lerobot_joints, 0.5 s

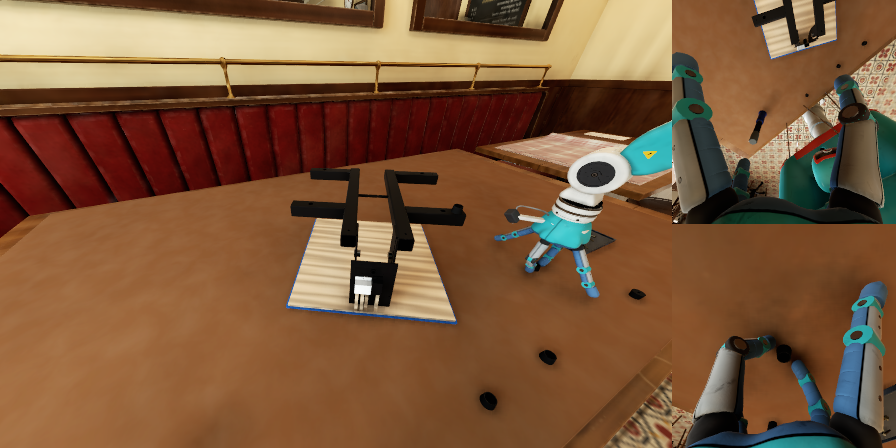R joints 33 86 -79 88 -88 41 -82, 303 -584 773, 0 0 -100, 0 -100 0, 30, tips 0 -21 124, 92 0 112, 0 22 124, -92 0 112. L joints 114 18 -60 78 -69 105 0, 349 -63 1249, 0 0 -100, 0 -100 0, 126, tips 0 73 123, 96 0 108, 0 -73 123, -96 0 108. Torso joints 509. Base. Head -24 34. Camera 157 -36 1121, 76 -34 -56, -41 -91 0
{"right_j1.pos": 32.7, "right_j2.pos": 86.4, "right_j3.pos": -79.5, "right_j4.pos": 88.0, "right_j5.pos": -88.4, "right_j6.pos": 40.9, "right_j7.pos": -81.6, "right_grip.pos": 24, "right_thumb_x.pos": 0.0, "right_thumb_y.pos": -21.3, "right_thumb_z.pos": 123.8, "right_index_x.pos": 91.9, "right_index_y.pos": 0.0, "right_index_z.pos": 112.3, "right_middle_x.pos": 0.0, "right_middle_y.pos": 21.9, "right_middle_z.pos": 123.7, "right_ring_x.pos": -91.9, "right_ring_y.pos": 0.0, "right_ring_z.pos": 112.3, "left_j1.pos": 114.1, "left_j2.pos": 18.0, "left_j3.pos": -60.1, "left_j4.pos": 78.3, "left_j5.pos": -69.3, "left_j6.pos": 105.0, "left_j7.pos": 0.0, "left_grip.pos": 100, "left_thumb_x.pos": 0.0, "left_thumb_y.pos": 72.6, "left_thumb_z.pos": 123.2, "left_index_x.pos": 96.1, "left_index_y.pos": 0.0, "left_index_z.pos": 108.4, "left_middle_x.pos": 0.0, "left_middle_y.pos": -72.8, "left_middle_z.pos": 123.1, "left_ring_x.pos": -96.1, "left_ring_y.pos": 0.0, "left_ring_z.pos": 108.4, "t1.pos": 508.5, "forward.pos": 0.0, "left.pos": 0.0, "turn_left.pos": 0.0, "pan.pos": -24.1, "tilt.pos": 34.0}

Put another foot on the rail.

{"right_j1.pos": 32.7, "right_j2.pos": 86.4, "right_j3.pos": -79.5, "right_j4.pos": 88.0, "right_j5.pos": -88.5, "right_j6.pos": 40.9, "right_j7.pos": -81.6, "right_grip.pos": 9, "right_thumb_x.pos": 0.0, "right_thumb_y.pos": -11.1, "right_thumb_z.pos": 123.1, "right_index_x.pos": 95.8, "right_index_y.pos": 0.0, "right_index_z.pos": 108.4, "right_middle_x.pos": 0.0, "right_middle_y.pos": 13.0, "right_middle_z.pos": 123.5, "right_ring_x.pos": -95.8, "right_ring_y.pos": 0.0, "right_ring_z.pos": 108.4, "left_j1.pos": 114.1, "left_j2.pos": 18.0, "left_j3.pos": -60.2, "left_j4.pos": 78.2, "left_j5.pos": -69.3, "left_j6.pos": 105.0, "left_j7.pos": 0.0, "left_grip.pos": 100, "left_thumb_x.pos": 0.0, "left_thumb_y.pos": 72.7, "left_thumb_z.pos": 123.1, "left_index_x.pos": 95.8, "left_index_y.pos": 0.0, "left_index_z.pos": 108.6, "left_middle_x.pos": 0.0, "left_middle_y.pos": -72.8, "left_middle_z.pos": 123.1, "left_ring_x.pos": -95.8, "left_ring_y.pos": 0.0, "left_ring_z.pos": 108.6, "t1.pos": 508.5, "forward.pos": 0.0, "left.pos": 0.0, "turn_left.pos": 0.0, "pan.pos": -24.1, "tilt.pos": 34.0}
